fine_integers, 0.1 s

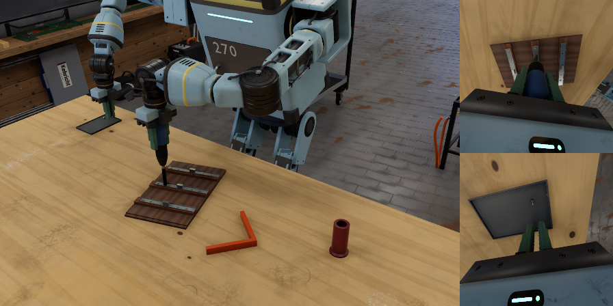R 238 -535 34, 0 0 -100, -100 -3 0, 10. L 442 -25 166, 0 -1 -100, -100 0 0, 35. Base. Camera 1262 930 836, -66 -56 -50, -63 78 -3
23752,-53514,3437,22477,-21872,14,1039,44165,-2493,16596,22157,-22176,82,3529,0,0,0

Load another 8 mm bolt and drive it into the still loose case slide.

23663,-54500,3437,22476,-21879,17,711,44157,-2495,16695,22161,-22181,82,38,0,0,0
